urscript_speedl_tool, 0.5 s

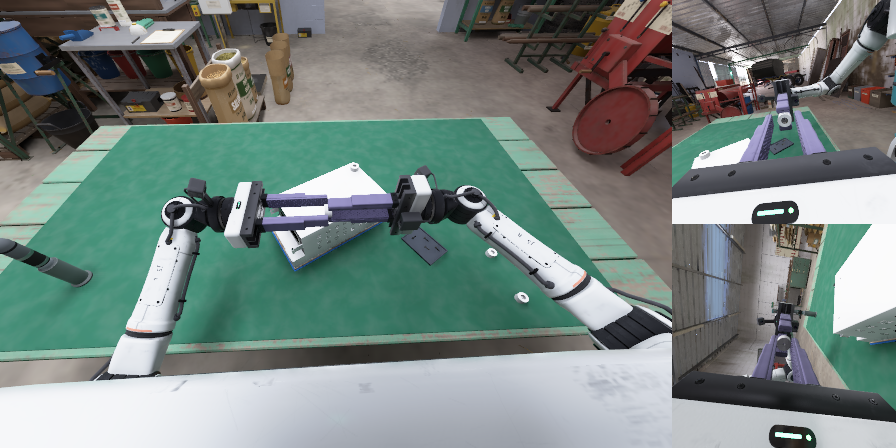R -3 338 277, -100 0 -5, 0 100 0, 25. L -27 337 276, 100 0 5, 5 0 -100, 40. Base. Camera 589, 0 81 58, 100 0 0

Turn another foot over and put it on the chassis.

speedl(in_tool([0.000, 0.000, 0.000, 0.00, 0.00, 0.00]), a=5) # right
rq_move(225) # right
speedl(in_tool([-0.003, 0.002, -0.004, 0.00, 0.00, 0.00]), a=5) # left
rq_move(175) # left
set_base([0.000, 0.000, 0.000])
